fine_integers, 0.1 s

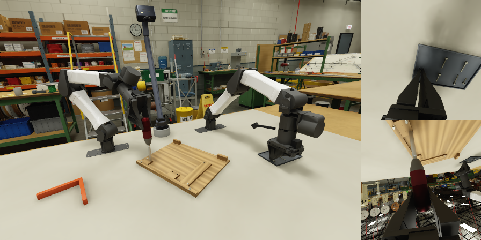R 278 -132 932, 77 33 -55, -38 92 1, 35. L 480 331 777, 0 0 -100, 0 100 0, 5. Camera 891 -222 1161, -88 34 -33, 38 93 -5
27802,-13162,93237,-4143,21204,2410,3489,48010,33116,77682,-32,31369,10,490

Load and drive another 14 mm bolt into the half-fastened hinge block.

27790,-13175,93217,-4143,21204,2410,2489,48016,33107,77680,-28,31393,9,502
